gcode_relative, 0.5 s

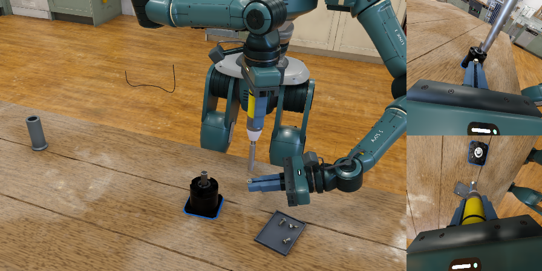R 455 108 272, 0 1 -100, -86 -50 0, 34. L 455 118 91, 25 -94 -25, -95 -29 13, 4. Base. Camera 1140 262 676, -78 -31 -55, -37 93 1

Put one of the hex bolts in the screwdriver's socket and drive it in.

T1 G91 G1 X0.0 Y0.0 Z0.0 A0.0 B0.0 C0.0 S22.4
T2 G91 G1 X-1.5 Y-1.9 Z12.6 A-1.0 B-6.4 C-1.5 S0.0
